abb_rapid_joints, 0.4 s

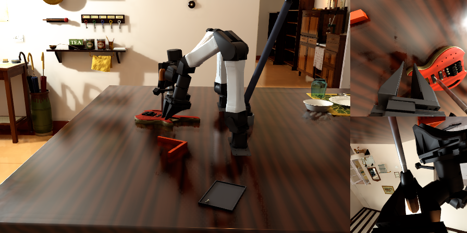R joints 30 1 133 -37 48 -5, 383 19 937, 30 95 -8, -95 30 -1, 27. L joints 42 5 117 46 99 -106, 362 121 824, 26 -2 -97, 52 -84 16, 24. Camera 263 1599 1262, 4 -96 -28, -100 -4 1
T_ROB_R: MoveAbsJ [30.5,0.9,132.6,-37.0,48.2,-4.7], vmax, fine, tool0;
T_ROB_R: g_MoveTo 27.3;
T_ROB_L: MoveAbsJ [41.9,4.8,116.5,46.5,99.1,-106.1], vmax, fine, tool0;
T_ROB_L: g_MoveTo 24.0;

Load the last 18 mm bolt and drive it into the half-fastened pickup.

T_ROB_R: g_MoveTo 16.9;
T_ROB_L: MoveAbsJ [40.5,5.6,115.9,46.6,96.1,-106.6], vmax, fine, tool0;
